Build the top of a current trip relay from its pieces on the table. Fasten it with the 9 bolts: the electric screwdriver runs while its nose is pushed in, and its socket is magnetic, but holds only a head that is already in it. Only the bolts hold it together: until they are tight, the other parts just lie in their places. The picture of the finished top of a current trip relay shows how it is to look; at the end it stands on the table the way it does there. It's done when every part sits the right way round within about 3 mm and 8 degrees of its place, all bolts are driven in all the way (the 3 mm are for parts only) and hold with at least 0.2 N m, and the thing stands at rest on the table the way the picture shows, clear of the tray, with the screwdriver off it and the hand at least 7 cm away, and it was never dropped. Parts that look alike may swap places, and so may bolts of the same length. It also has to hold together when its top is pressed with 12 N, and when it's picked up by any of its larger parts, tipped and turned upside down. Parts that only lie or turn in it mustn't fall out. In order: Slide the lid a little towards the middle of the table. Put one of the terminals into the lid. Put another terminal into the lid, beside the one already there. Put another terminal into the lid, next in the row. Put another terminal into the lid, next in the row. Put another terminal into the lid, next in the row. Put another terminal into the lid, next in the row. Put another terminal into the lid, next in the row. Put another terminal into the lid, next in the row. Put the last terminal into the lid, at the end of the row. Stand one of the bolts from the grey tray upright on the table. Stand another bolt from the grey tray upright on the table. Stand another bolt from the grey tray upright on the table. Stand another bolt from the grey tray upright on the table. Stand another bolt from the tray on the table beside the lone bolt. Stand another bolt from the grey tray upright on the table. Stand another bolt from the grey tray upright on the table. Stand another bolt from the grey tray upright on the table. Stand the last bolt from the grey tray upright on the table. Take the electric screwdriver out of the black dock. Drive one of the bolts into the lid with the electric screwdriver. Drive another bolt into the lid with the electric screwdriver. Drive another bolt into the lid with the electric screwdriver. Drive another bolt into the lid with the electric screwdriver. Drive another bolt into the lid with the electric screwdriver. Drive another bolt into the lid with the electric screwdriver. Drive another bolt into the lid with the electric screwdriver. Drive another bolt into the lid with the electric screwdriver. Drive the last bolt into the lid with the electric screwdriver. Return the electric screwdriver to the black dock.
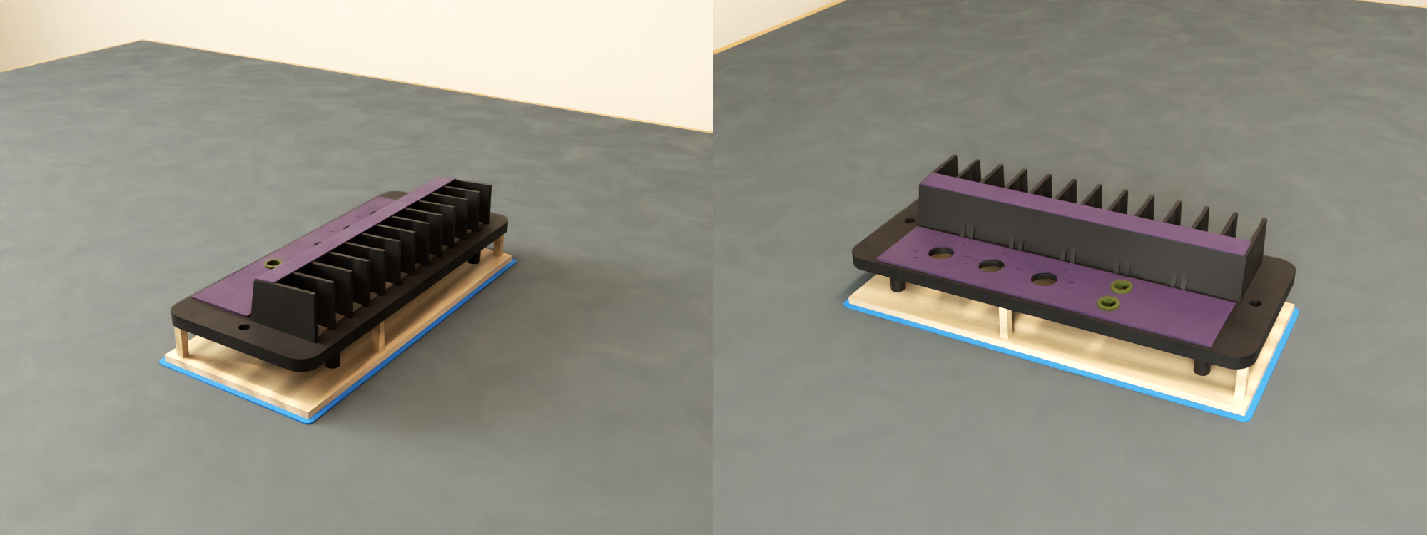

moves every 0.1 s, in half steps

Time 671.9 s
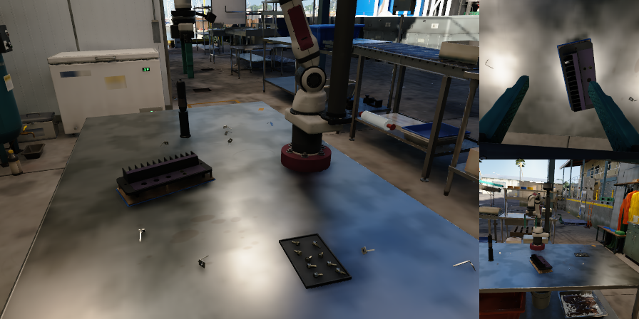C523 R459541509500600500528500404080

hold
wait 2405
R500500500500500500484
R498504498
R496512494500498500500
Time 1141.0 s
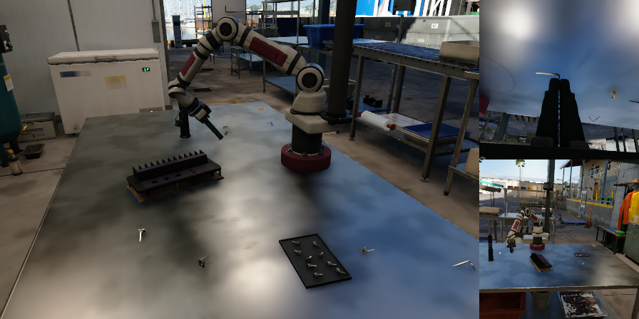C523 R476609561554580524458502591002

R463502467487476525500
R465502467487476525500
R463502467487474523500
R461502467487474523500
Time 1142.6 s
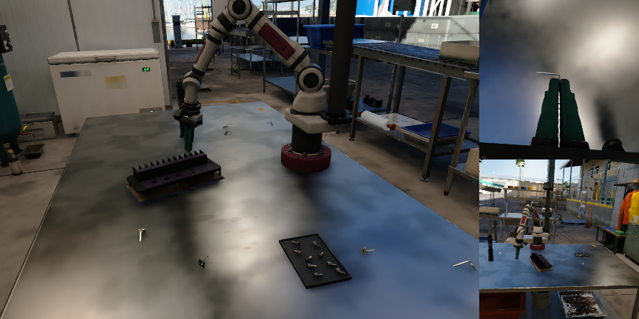C523 R448613538485598509414482548002

R498512498
R500510498
R500508498
R500506500
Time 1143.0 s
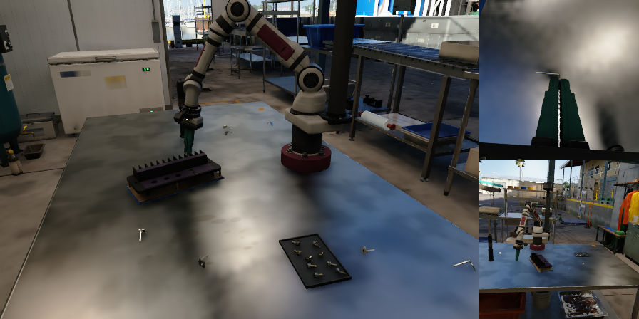C523 R448615537484598508414482547002

R500504500
hold
hold
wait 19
R500502500500500500514
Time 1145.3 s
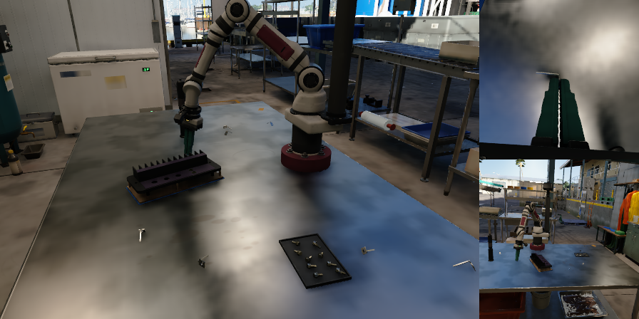C523 R448616537484598508414482547002

R500502500500500500508
R500500500
hold
hold
hold
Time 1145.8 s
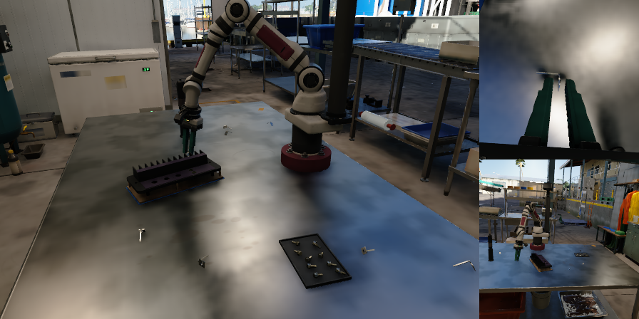C523 R448616537484598508414482547016

hold
R500500500500500500504
R500500500500500500515
hold
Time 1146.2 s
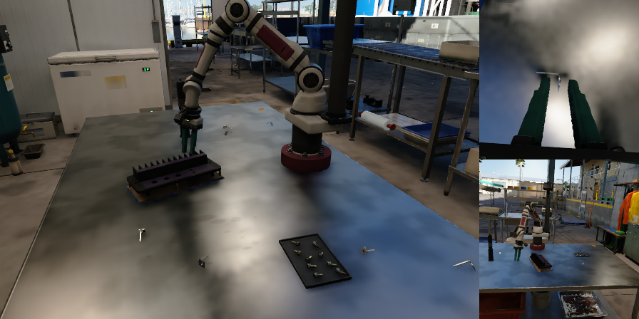C523 R448616537484598508414482547024

R500500500500500500486
hold
hold
hold
hold
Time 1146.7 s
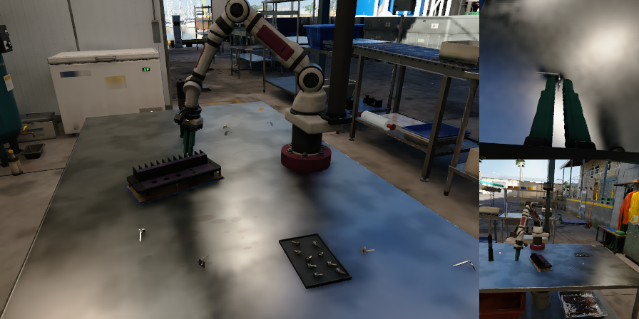C523 R448616537484598508414482547009

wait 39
R500496500
R500490500
R500486498504500498506
R500480498510502496500
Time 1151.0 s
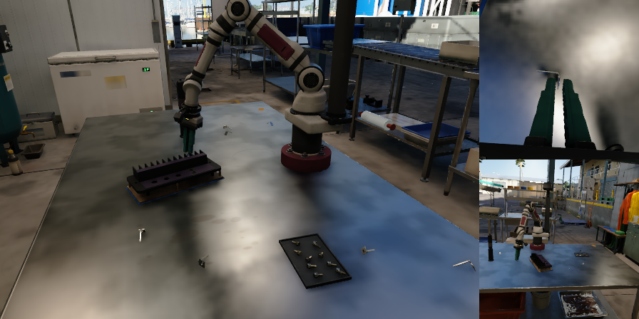C523 R448614537485598509414482547009

R500482500518504489500
R500488500525506485500
R500494500531506483497
R498494500533506485500
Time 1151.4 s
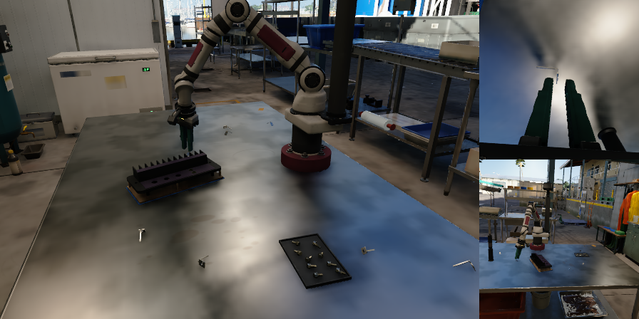C523 R448611537495596526414483547013

R498496498531506485500
R500500498529506485500
R500506500524504489500
R500512500514502493500
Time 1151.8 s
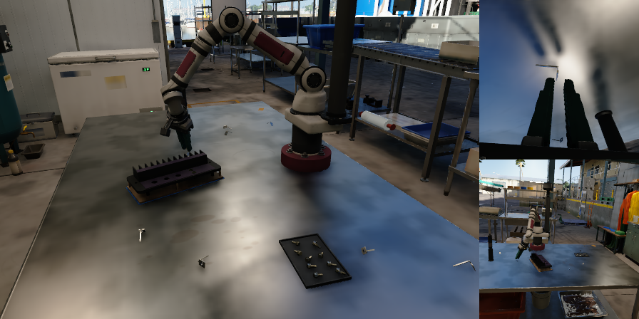C523 R448611536506589546414481547012

R500516500
R500514500
R500512502500500500500
R500508500
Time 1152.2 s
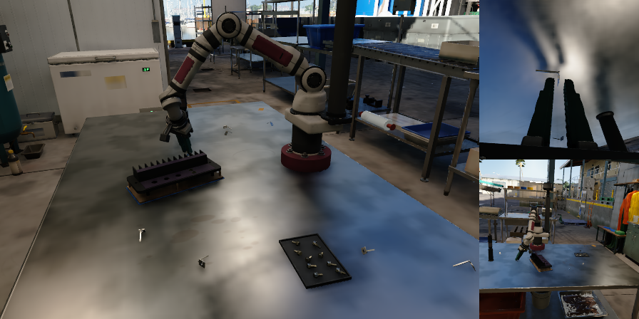C523 R448614536507587548414482547012

R500506498
hold
R500502500
hold
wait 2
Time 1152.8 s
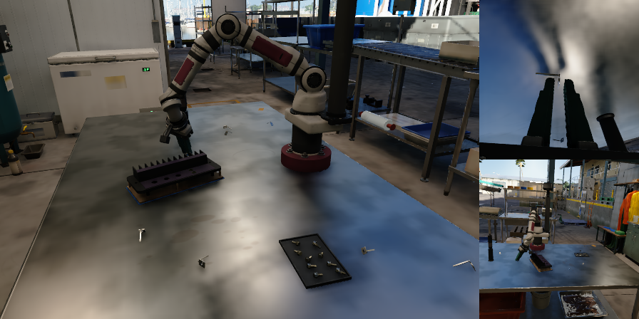C523 R448615536507587548414482547012

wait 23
R500500500500500500488
hold
hold
hold
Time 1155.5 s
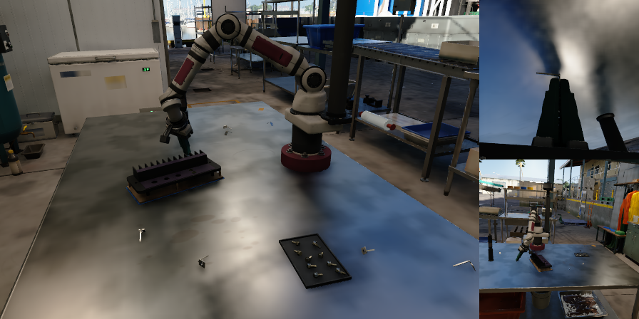C523 R448615536507587548414482547001

hold
hold
hold
hold
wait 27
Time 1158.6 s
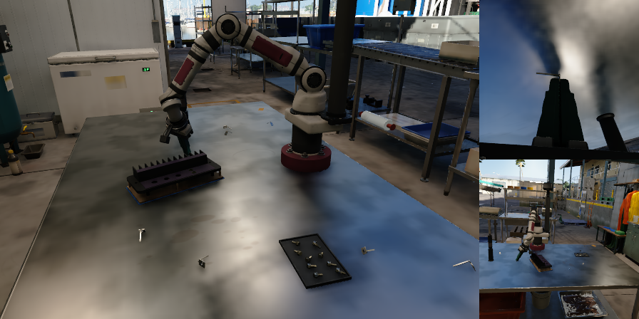C523 R448615536507587548414482547000

R500494500
R502488500498500500500
R502484500494496502500
R500482500486490507500
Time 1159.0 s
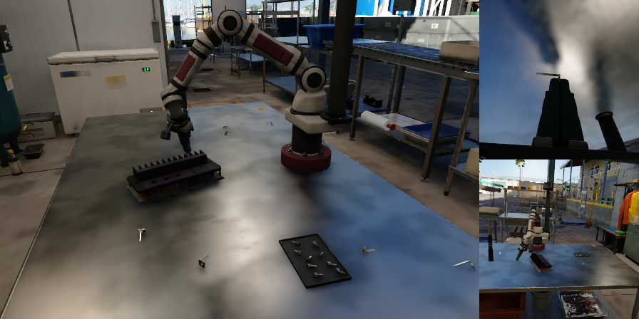C523 R448613536505589545413482546000

R500486500478486511500
R500494500474482513500
R500498500472480513500
R500500500472478511500
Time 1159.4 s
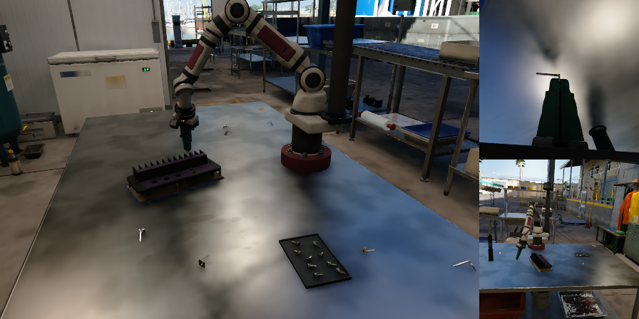C523 R448611537491596527409481537000

R500500500472478511500
R502498498472476513500
R500498498472476513500
R500500500474476513500
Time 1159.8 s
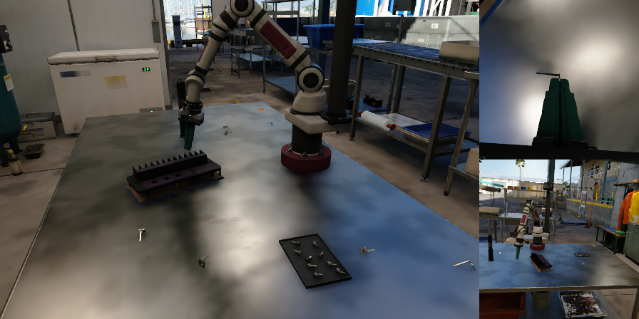C523 R448611537479598505405479524000

R500502500476476513500
R500500500477474515500
R500500500477474517500
R498498498475476519500
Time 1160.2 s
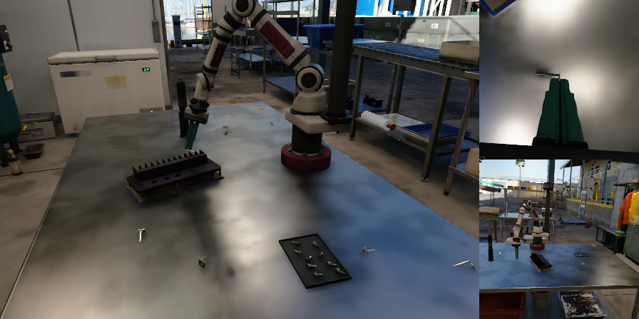C523 R449611537471595486405472513000

R498498498475476519500
R498498498475476519500
R498498500475478521500
R500498500475480521500
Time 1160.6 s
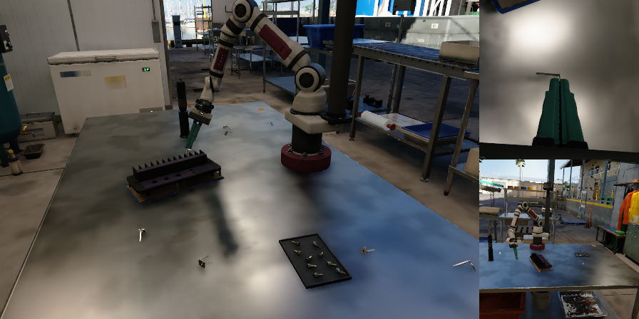C523 R448611537461583461409459503000

R500500500475482521500
R500502500473482521500
R500504500475484519500
R500506500477486515500
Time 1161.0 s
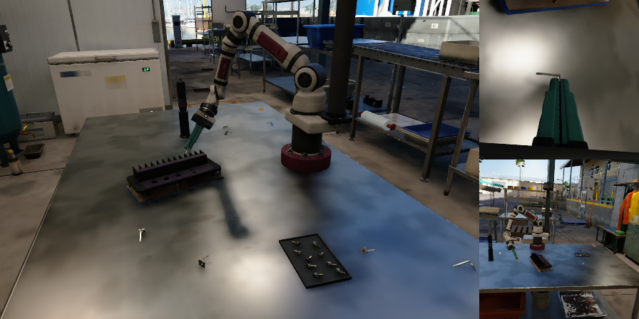C523 R448612537456568441416446501000

R500508500484490511500
R502512500490494506500
R502512498494498504500
R500510498498500502500
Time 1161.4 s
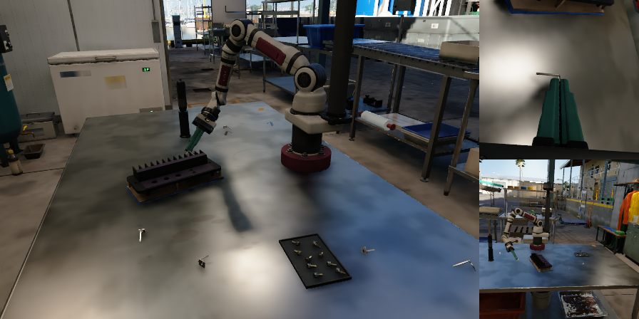C523 R449614537455561435418442502000

R500508500
R500506500
R500504500
R500504500
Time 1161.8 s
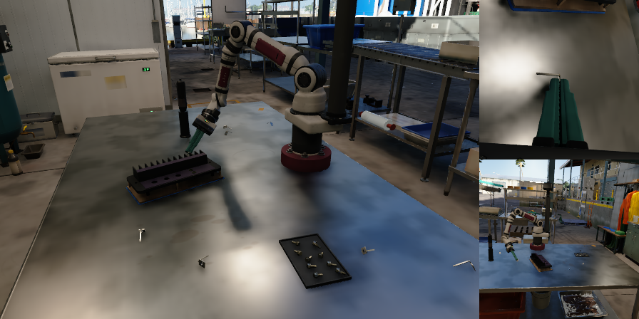C523 R449615537455562435418442502000

hold
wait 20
R500500500500500500514
R500500500500500500509
hold
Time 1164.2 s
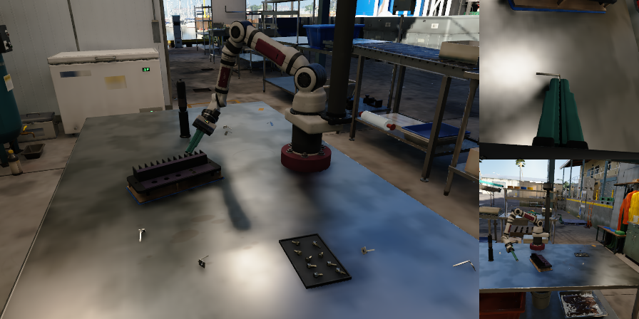C523 R449616537455562435418442502006

hold
hold
hold
hold
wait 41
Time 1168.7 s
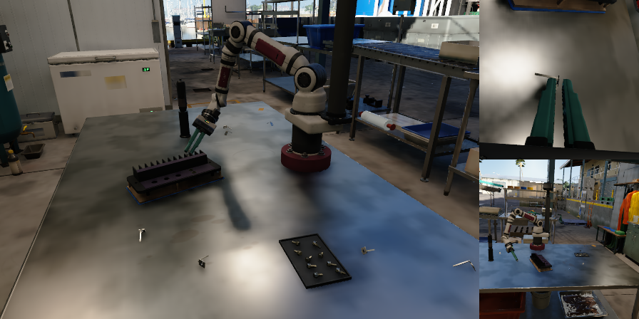C523 R449616537455561435418442502008

R502498502
R504494504500500500513
R506484510502498498500
R509476514506494496500
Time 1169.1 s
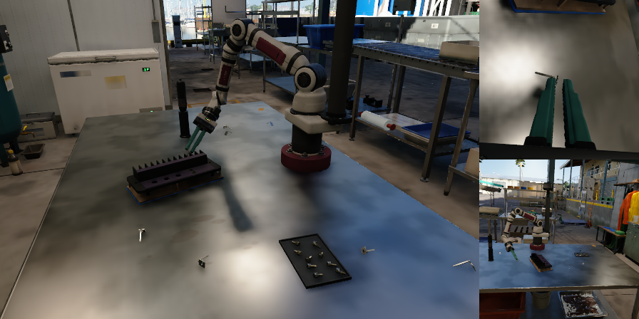C523 R450613539457563435418443500017

R506474512512488494500
R502478506518482491500
R500482500522478489500
R498484498524474489500
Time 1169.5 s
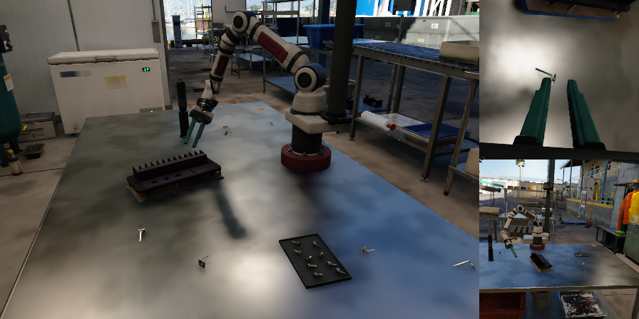C523 R450608540470574440415450481021

R496486498526472489500
R496488498524472491500
R496490496522472491500
R496490496522472493500
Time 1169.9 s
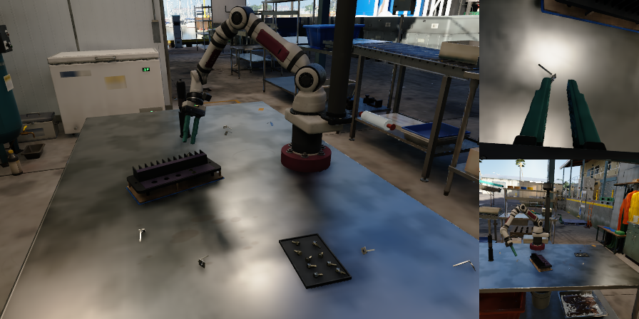C523 R449606539487585449419461456021

R496492498522470493500
R496494498520470493500
R496496496518468493500
R498498496516466493500
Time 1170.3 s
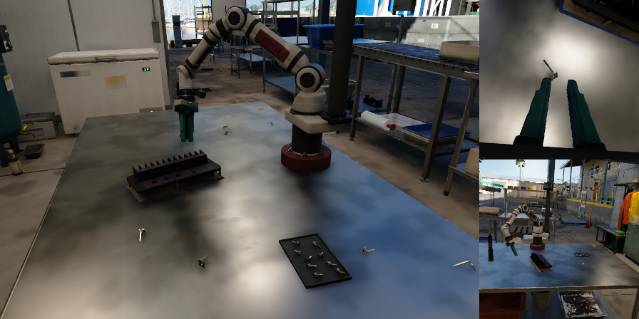C523 R448604538500591459429472436021

R496502496514466493500
R496504496512466494500
R496506496512466492500
R496508496512466492500
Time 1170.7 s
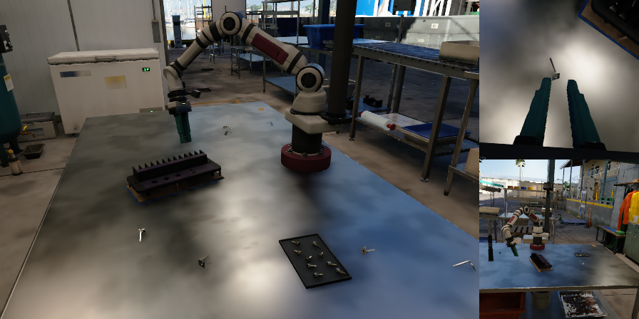C523 R447605537517594472449484415021

R498512496512466490500
R496514496514468489500
R496516496514470489500
R496520496512472490500
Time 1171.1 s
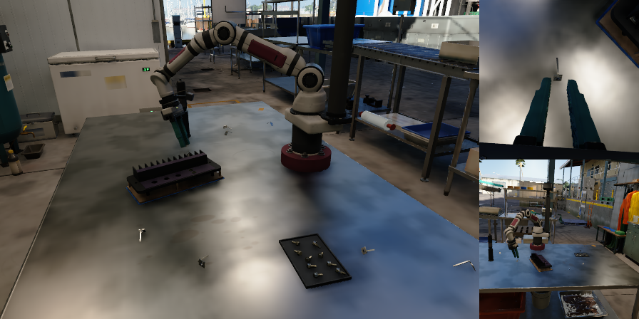C523 R446609536529595486470495405021

R498522498510478492500
R498522498506486494500
R500520498504494498500
R498518500502498500500
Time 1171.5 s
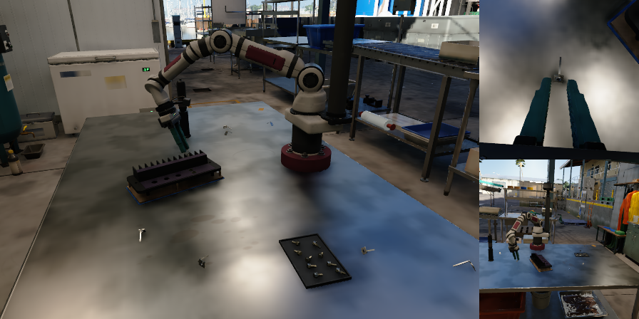C523 R446613535534594493479500402021

R498514500
R500508500500500500500
R500504500
hold
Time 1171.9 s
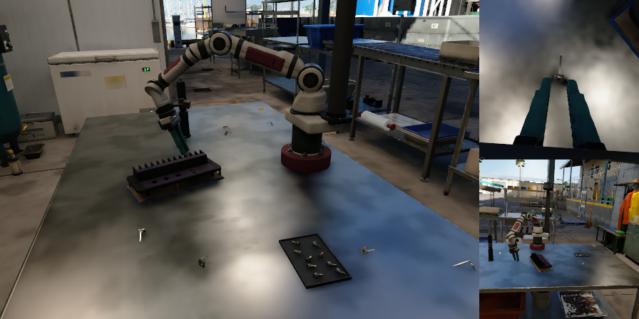C523 R446615535534594493479500402021

hold
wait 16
R500502500
R500504500
R500506500
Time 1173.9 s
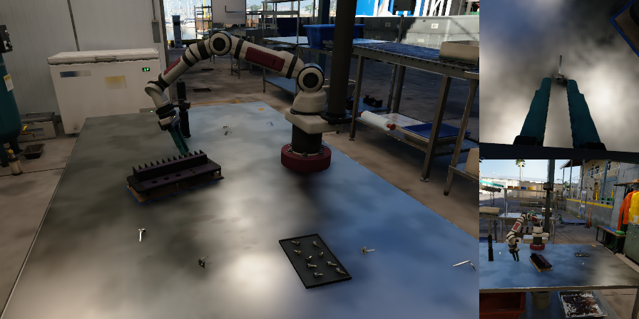C523 R446615535534594493479500402021

R500508502
R502508502
R502508500
R500508500
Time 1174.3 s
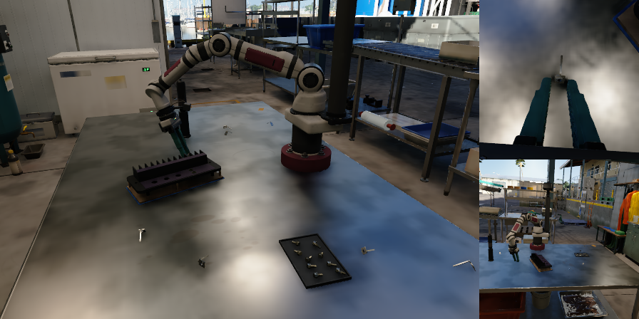C523 R446617536534594493479500402021

R500506500
R500504500
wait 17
R500502500500500500497
hold
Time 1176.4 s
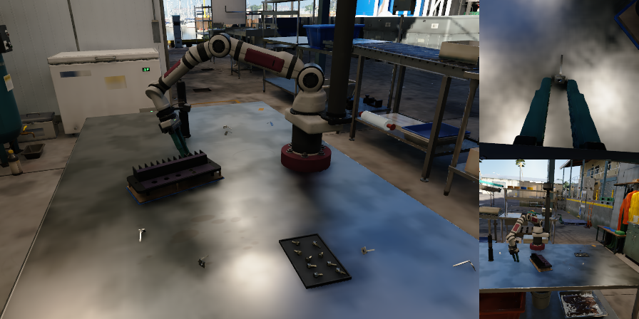C523 R446618536534594493479500402021

hold
R500502500500500500497
hold
R500502500500500500497
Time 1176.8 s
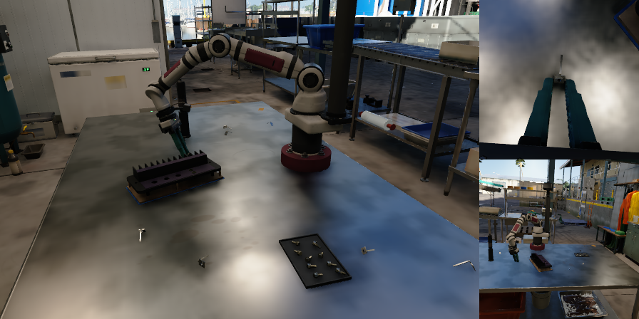C523 R446618536534594493479500402014

hold
R500502500500500500497
hold
R500502500500500500497
hold
R500502500500500500497
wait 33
R500496502
R500490502
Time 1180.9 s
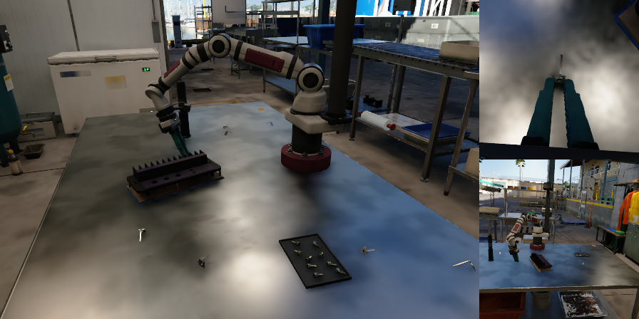C523 R446617536534594493479500402013

R500478496502502502500
R500468490502506504500
R501464480504514506500
R505462470506522508500
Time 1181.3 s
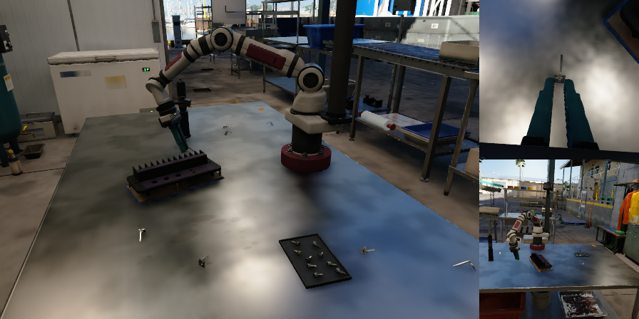C523 R446611534531595493474502404013

R507464462506528512500
R506466458507532514500
R506468454509534514500
R506470452508532512500
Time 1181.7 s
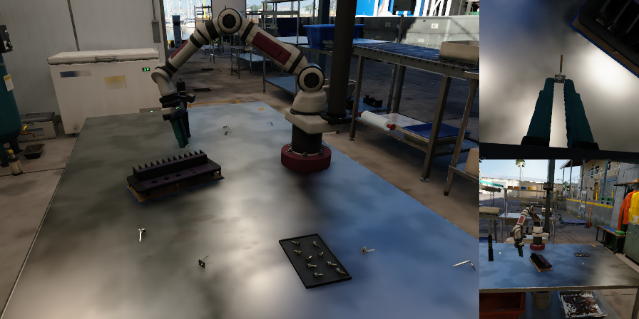C523 R447604525520598493452504412013

R506472454508532512500
R504472456509534514500
R504472456509534514500
R506474456507532514500
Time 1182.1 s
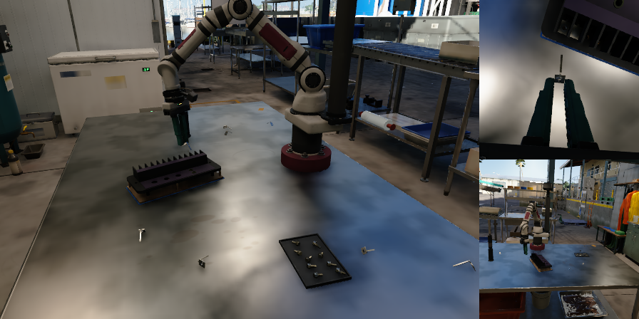C523 R448598515508600497432504427013

R506480458506530512500
R506488460506528510500
R505504470506522508500
R505520480502512504500
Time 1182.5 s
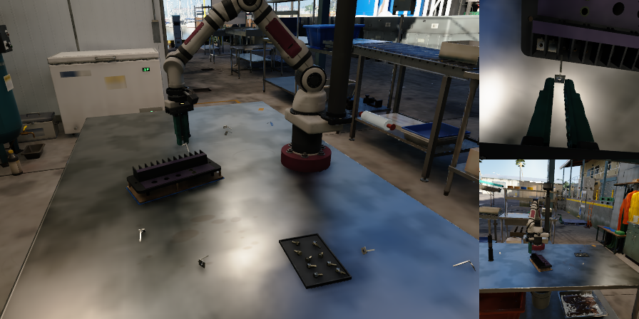C523 R450595507500600501419501441013

R504526490500506502500
R502524496
R502520498
R502516498
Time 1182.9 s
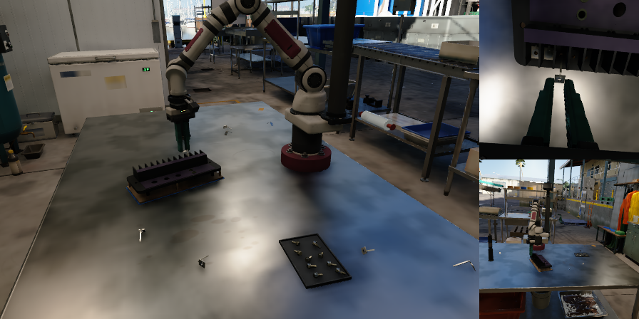C523 R450601505499600502417500445013

R502512498
R502510498
hold
R500504500
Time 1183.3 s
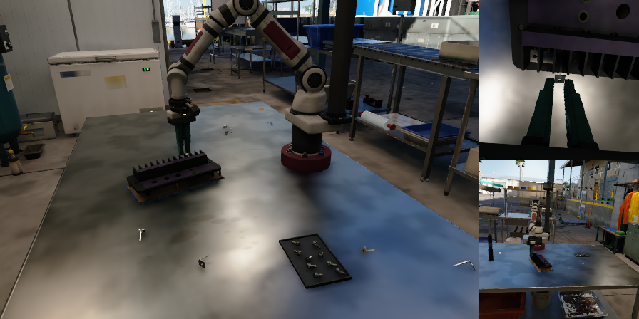C523 R451603505499600502417500444013

hold
R500502500
hold
R500502500
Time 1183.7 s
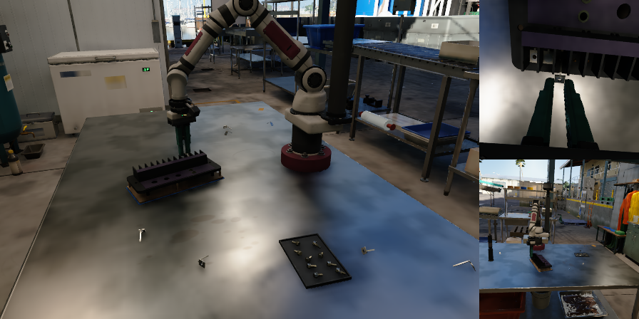C523 R451603505499600502417500444013

hold
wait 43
R500500498
R502500496
R504502496
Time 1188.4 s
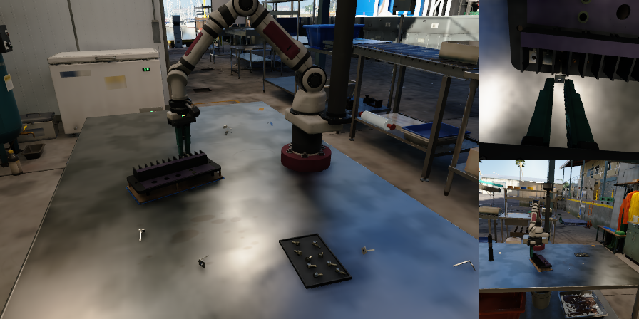C523 R451604505499600502417500444013

R506502494500502500500
hold
R502500498
hold
hold
